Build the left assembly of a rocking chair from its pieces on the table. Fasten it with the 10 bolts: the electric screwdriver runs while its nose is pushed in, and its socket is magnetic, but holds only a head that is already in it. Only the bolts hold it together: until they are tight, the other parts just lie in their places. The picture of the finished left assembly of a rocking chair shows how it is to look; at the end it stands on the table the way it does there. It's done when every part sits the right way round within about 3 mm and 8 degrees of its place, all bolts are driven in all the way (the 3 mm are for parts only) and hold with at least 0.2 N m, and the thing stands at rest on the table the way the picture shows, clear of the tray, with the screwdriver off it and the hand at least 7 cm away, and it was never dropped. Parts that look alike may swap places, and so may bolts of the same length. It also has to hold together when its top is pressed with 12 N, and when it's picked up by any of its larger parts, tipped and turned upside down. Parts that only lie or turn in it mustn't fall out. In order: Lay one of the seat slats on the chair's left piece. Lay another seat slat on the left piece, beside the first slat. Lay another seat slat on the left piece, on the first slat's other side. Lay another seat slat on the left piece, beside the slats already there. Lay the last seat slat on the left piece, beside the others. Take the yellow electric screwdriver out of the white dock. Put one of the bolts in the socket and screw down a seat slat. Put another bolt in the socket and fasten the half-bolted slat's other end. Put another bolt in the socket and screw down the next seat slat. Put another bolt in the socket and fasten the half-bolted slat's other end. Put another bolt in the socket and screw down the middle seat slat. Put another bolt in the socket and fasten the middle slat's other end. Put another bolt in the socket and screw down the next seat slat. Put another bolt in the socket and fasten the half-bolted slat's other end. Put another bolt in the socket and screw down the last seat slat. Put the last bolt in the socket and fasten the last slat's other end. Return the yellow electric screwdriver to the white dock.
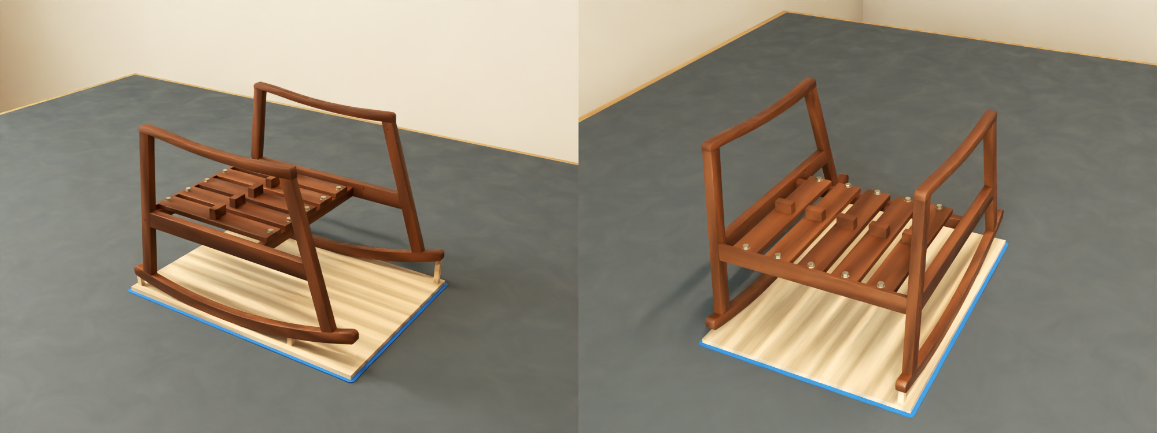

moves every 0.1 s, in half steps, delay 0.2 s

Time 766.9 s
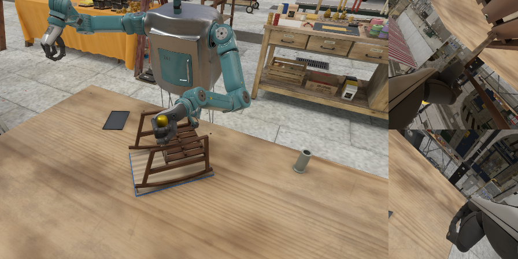C540 R355597479500600500455500411000t518542606i519552607m506545565e354582564 L481606363508502400600503508000t535437603i520464569m506464568e551631455

hold
L498510499
Lm500489490
hold
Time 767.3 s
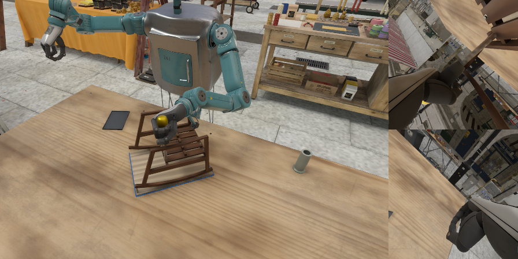C540 R355597479500600500455500411000t518542606i519552607m506545565e354582564 L481606363508502400600503508000t535437603i520464569m506464568e551631455

hold
hold
L500510500
Li502490486
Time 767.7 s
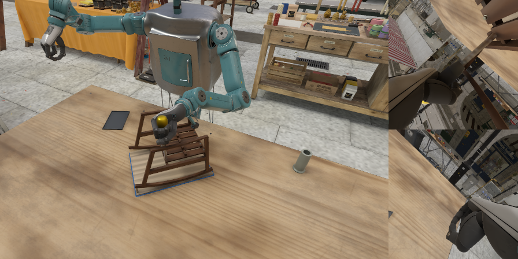C540 R355597479500600500455500411000t518542606i519552607m506545565e354582564 L480606363508502400600503508000t535437603i520464569m505464568e551631455

hold
hold
hold
L498510499
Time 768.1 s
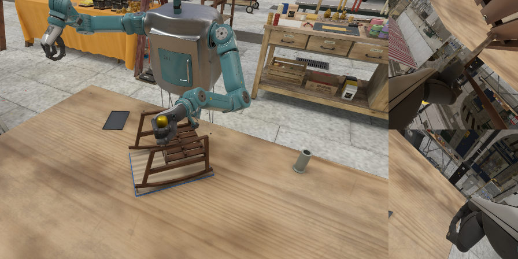C540 R355597479500600500455500411000t518542606i519552607m506545565e354582564 L481606363508502400600503508000t535437603i520464569m505464568e551631455

hold
L500510500
L500510500
hold
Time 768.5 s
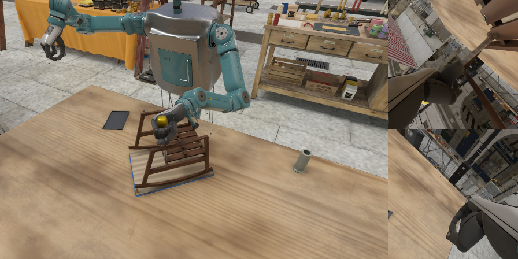C540 R355597479500600500455500411000t518542606i519552607m506545565e354582564 L481606363508502400600503508000t535437603i520464569m505465568e551631456

hold
hold
Li502490487
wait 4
Le537468482
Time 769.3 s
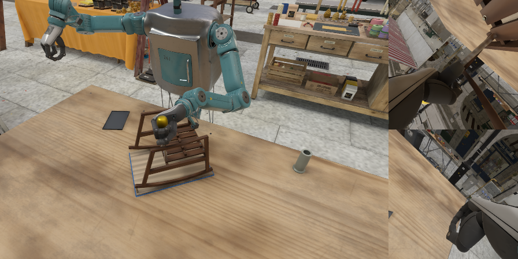C540 R355597479500600500455500411000t518542606i519552607m506545565e354582564 L481607363508502400600503508000t535437603i520464569m505464568e551631456

Re500494504 L500506500
L503502499
L500498500
L500496500
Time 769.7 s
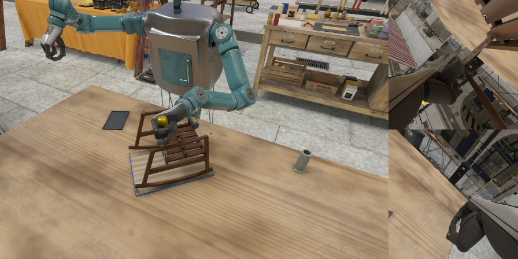C540 R355596479500600500455500411000t518542606i519552607m506545565e354581564 L481606363508502400600503508000t535437603i520464569m505464568e555626453

L500490500
L499482502
L499476502
L499482502
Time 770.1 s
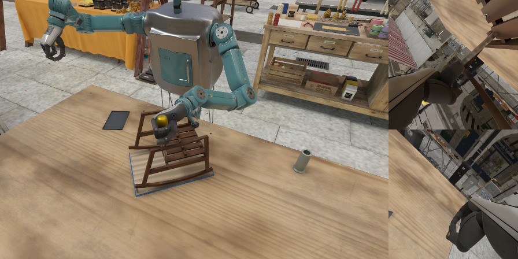C540 R355597478500600500455500411000t518542606i519552607m506545565e354582564 L481605363508502400600503508000t535437603i520464569m506464568e556625452

L500492500
hold
hold
hold
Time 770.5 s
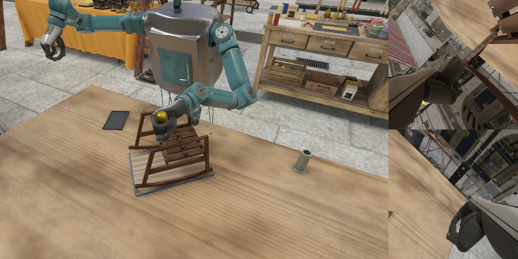C540 R355597478500600500455500411000t518542606i519552607m506545565e354581564 L481602363508501400600503508000t535437603i520464569m506464568e556624452

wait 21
Lm499489490
hold
hold
hold
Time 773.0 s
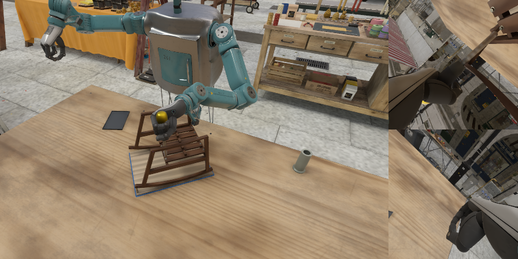C540 R355597478500600500455500411000t518542606i519552607m506545565e354581564 L481602363508501400600503508000t535437603i520464569m505464568e556624452

hold
Lm501489490
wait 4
Li501490486
Lm500489489
hold
hold
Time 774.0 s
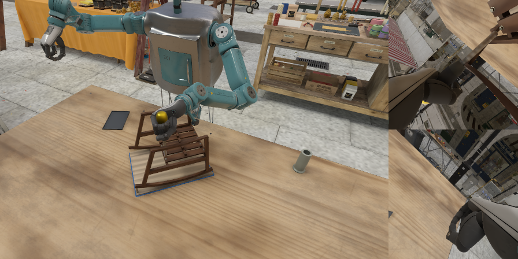C540 R355597478500600500455500411000t518542606i519552607m506545565e354581564 L481602363508501400600503508000t535437603i520464569m506464568e556624452

hold
hold
hold
hold
hold
Li502490486
hold
hold
hold
hold
hold
hold
hold
hold
hold
Li502490487m500489490
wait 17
L502486501
L504470501
L526462510500496500500
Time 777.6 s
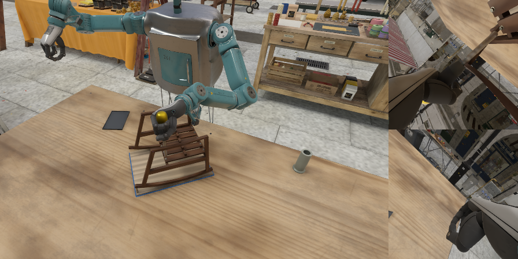C540 R355597478500600500455500411000t518542606i519552607m506545565e354581564 L481602363508502400600503508000t535437603i520464569m505464568e556623451

L556468521500492500500
L579478529502486501500m501489489
L588484533502482501500
L592490534500478500500
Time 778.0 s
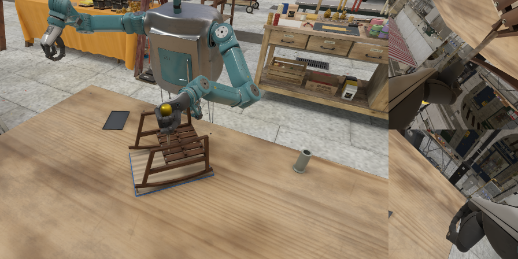C540 R355597478500600500455500411000t518542606i519552607m506545565e354581564 L489595366512501401599503512000t535437603i520464569m505464568e564621453

L592494534500476500500
L592496534502472501500
L593496537502466501500
L593496537500460500500
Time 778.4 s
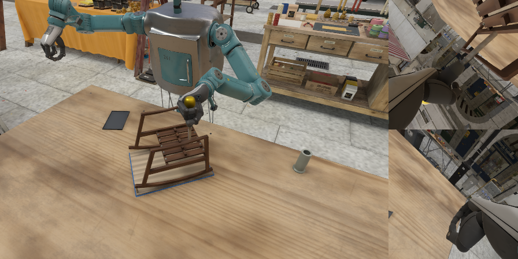C540 R355597478500600500455500411000t518542606i519552607m506545565e354581564 L508594373527501404596503527000t535437603i520464569m506465568e576621460

L594498535500456500500m500489490
L593500530502452501500
L592502528502450501500
L592502528500446500500
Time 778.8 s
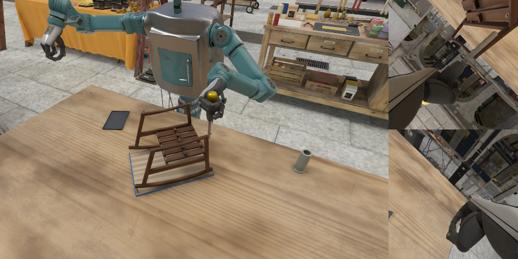C540 R355597479500600500455500411000t518542606i519552607m506545565e354581564 L529593381552501415585503552000t535437603i520464569m506465568e581622465

L594502529500444500500
L595502527502444501500
L595500525502444501500
L597500521502444501500m499489490
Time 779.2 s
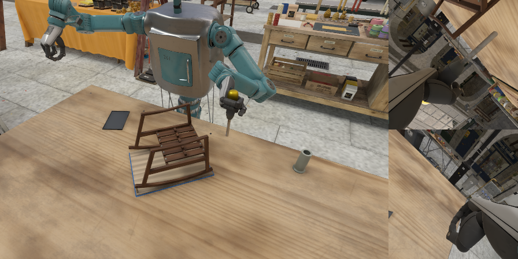C540 R355597478500600500455500411000t518542606i519552607m506545565e354581564 L549594388579501439561502579000t535437603i520464569m506464568e580624467

L598502517500446500500
L601504514500450500500
L604506513500454500500
L605506509502458501500i502490486
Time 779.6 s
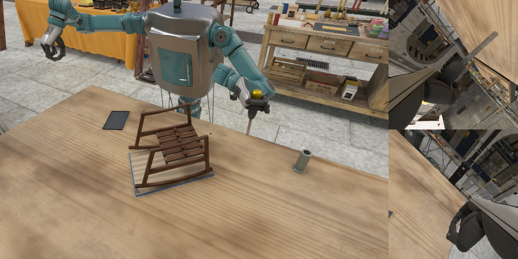C540 R355597478500600500455500411000t518542606i519552607m506545565e354581564 L570594393596501473527502596000t535437603i520464569m505464568e581624467

L606508503502464501500
L603506498499468502500
L604506496499472502500
L603510493500476500500m501489489e524484509
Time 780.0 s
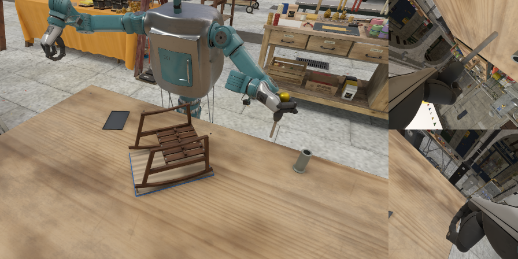C540 R355597478500600500455500411000t518542606i519552607m506545565e354581564 L592595395600501501499501600000t535437603i520464569m505464568e585622469

L603514492500480500500
L593514492500484500500
L577516494501488503500
L548522497
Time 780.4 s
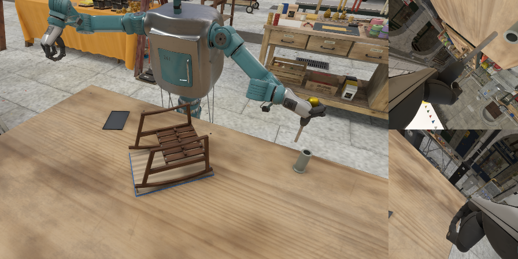C540 R355597478500600500455500411000t518542606i519552607m506545565e354582564 L614598394598501518482502598000t535437603i520464569m506465568e589619471

R500500500500502500500 L522526499500498500500
L506524500
L500514500499500502500
L500506500m500489490
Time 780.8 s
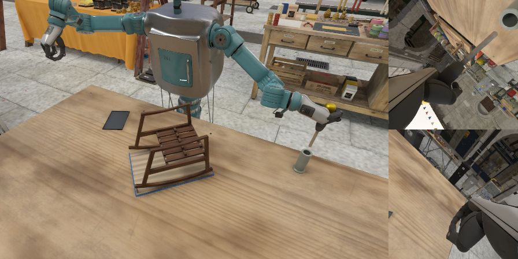C540 R355597478500600500454500411000t518542606i519552607m506545565e354582564 L622602394597500522478501597000t535437603i520464569m506465568e589620472

hold
hold
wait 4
Lm499489490
hold
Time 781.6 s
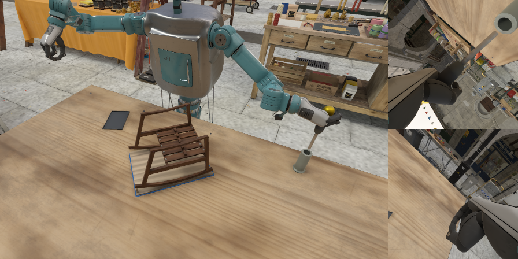C540 R355597478500600500454500411000t518542606i519552607m506545565e354582564 L622604394597501522478501597000t535437603i520464569m506464568e589620473

hold
hold
L500502500
L500510500497500501500
L500522500m500489490
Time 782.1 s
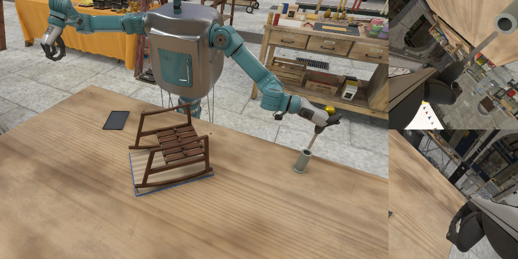C540 R355597478500600500454500411000t518542606i519552607m506545565e354582564 L622604394597501522478501597000t535437603i520464569m505464568e589620473

L500528500499500504500
L499532502
L499540504m501489489
L499552502
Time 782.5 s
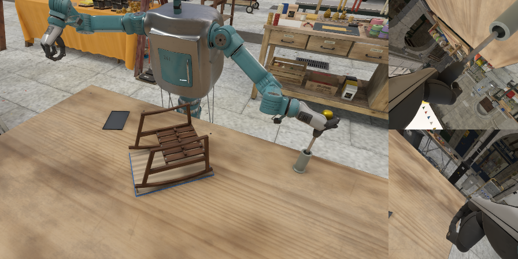C540 R355597478500600500454500411000t518542606i519552607m506545565e354582564 L622610394597503522478502597000t535437603i520464569m505464568e588623474

L500554500
L500552500
L499548502
L501542503
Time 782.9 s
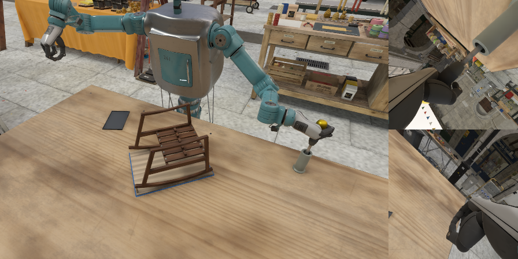C540 R355597478500600500454500411000t518542606i519552607m506545565e354582564 L622621394597503522478502597000t535437603i520464569m506465568e586627476

L500530500
L500518500m500489490
L498510499
L499506502
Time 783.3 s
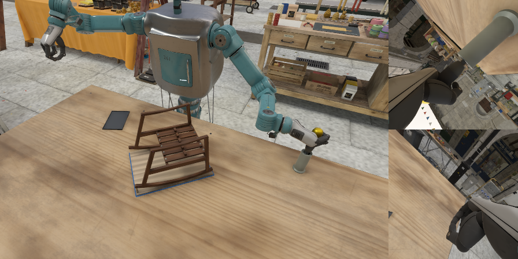C540 R355597478500600500454500411000t518542606i519552607m506545565e354582564 L622628394597503522478502597000t535437603i520464569m506465568e585629477

hold
hold
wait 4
L500500500
L500504500
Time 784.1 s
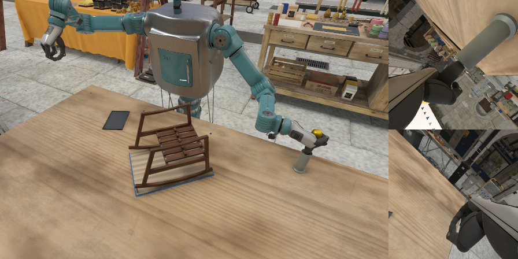C540 R355597478500600500454500411000t518542606i519552607m506545565e354582564 L622629395597503522478502597000t535437603i520464569m506464568e585629477

L500508500m499489490
L498508499
L498508499
L500508500
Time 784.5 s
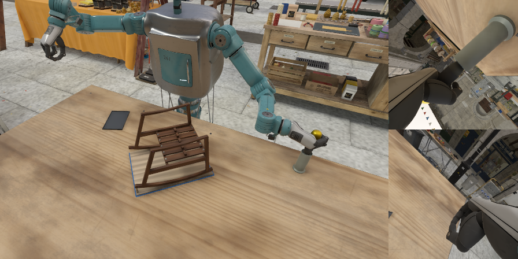C540 R355597478500600500454500411000t518542606i519552607m506545565e354582564 L622630395597503522478502597000t535437603i520464569m505464568e584630477

L502506501
L500506500
Lm500489490
L500498500
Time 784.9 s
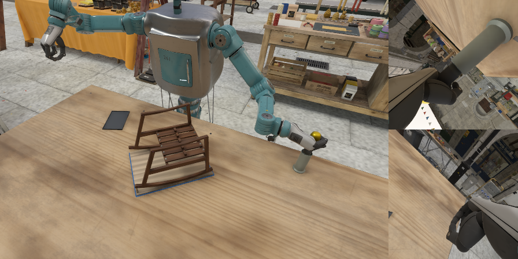C540 R355597478500600500454500411000t518542606i519552607m506545565e354582564 L622631394597503522477502597000t535437603i520464569m505464568e584630477

hold
Lm501489489
hold
hold
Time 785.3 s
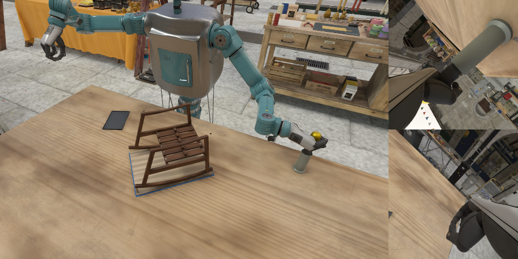C540 R355597478500600500454500411000t518542606i519552607m506545565e354582564 L622631394597503522478502597000t535437603i520464569m505464568e584630477

Li501490487
hold
L500500500i501496496m500496496
Lt499505505i501500509m500498501
Lt498521517i501493536m499494523
Lt490551523i502463554m499466549
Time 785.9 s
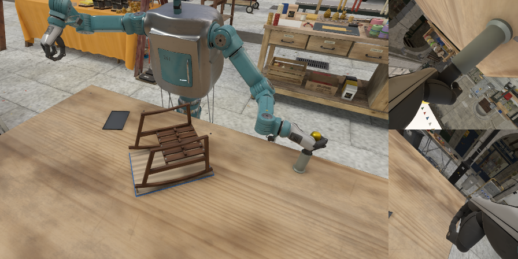C540 R355597478500600500454500411000t518542606i519552607m506545565e354582564 L622631394597503522478502597000t535438604i520464572m506465571e584630477

Lt483563515i503437545m499444550
Lt485546506i500445520m499438531
Lt488530496i499468499m499466508
Lt494514496i499486496m500483500
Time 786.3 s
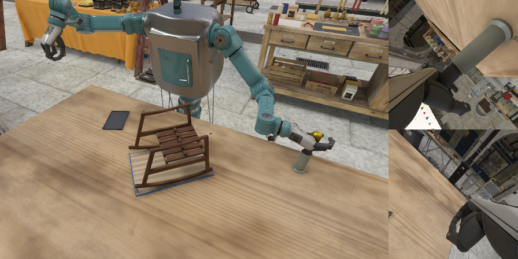C540 R355597478500600500454500411000t518542606i519552607m506545565e354582564 L622631394597503522478502597072t521498627i522409628m504414626e584630477

Lm500491499
hold
hold
hold
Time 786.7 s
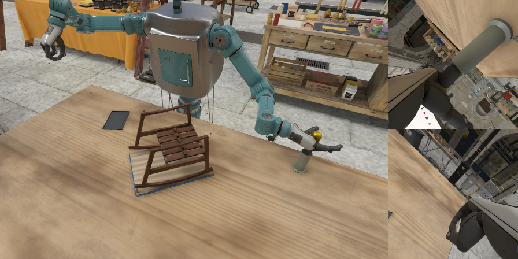C540 R355597478500600500454500411000t518542606i519552607m506545565e354582564 L622631394597503522478502597096t515512623i521399626m504395625e584630477

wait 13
L484500496
L462498492498500499500
L435494484
L415490481
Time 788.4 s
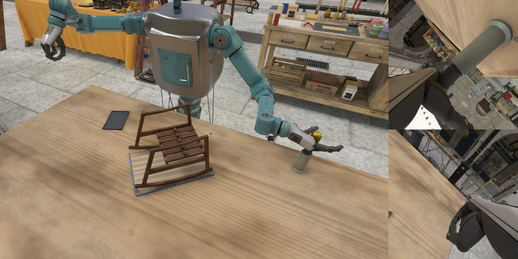C540 R355597479500600500454500411000t518542606i519552607m506545565e354582564 L620631394597503522478502597096t515512623i521399626m504394625e582631476

L415470481
L427446484
L447424489
L464412493
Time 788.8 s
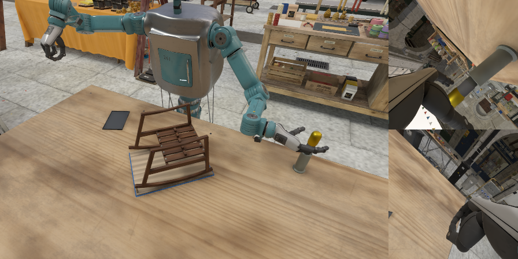C540 R355597478500600500454500411000t518542606i519552607m506545565e354582564 L604627390597503522478503597096t515512623i521399626m504394625e574632469

L479412494
L487422495
L491440497
L493458497
